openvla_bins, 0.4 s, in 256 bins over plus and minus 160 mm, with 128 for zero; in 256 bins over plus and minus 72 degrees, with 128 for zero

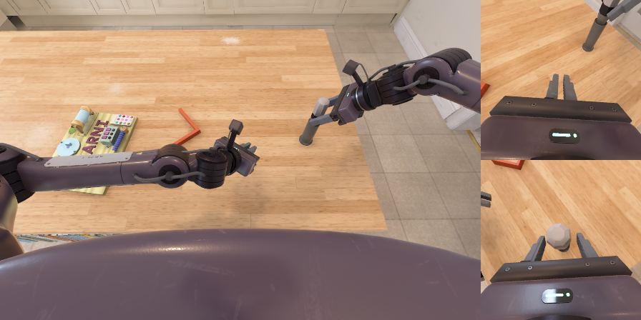R 236 -139 649, -52 11 84, 50 -76 41, 62. L 28 -35 627, 44 -25 86, 82 51 -26, 9. Base. Head 0 62. Camera 655, 0 -47 -88

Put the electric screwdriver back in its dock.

144 125 102 128 128 128 144 128 128 128 128 128 128 22 128 128 128 128 128
